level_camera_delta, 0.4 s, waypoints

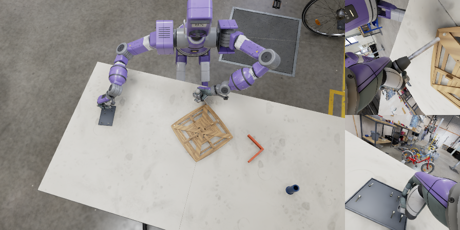R -519 1673 787, -2 98 -20, -99 0 12, 0, tips 18 36 106, 18 58 108, 7 43 74, -10 40 66. L 80 1536 762, -74 34 -58, 48 -35 -81, 0, tips 35 -64 103, 20 -37 68, 5 -36 68, -9 -34 62. Base. Camera 1689, -3 92 40, 100 3 0

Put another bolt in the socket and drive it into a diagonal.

R488499493499449500500t500500500i500500500m499500500r500500500 L500500500500500500500t499499500i501491488m500491493r499493492 B500500500
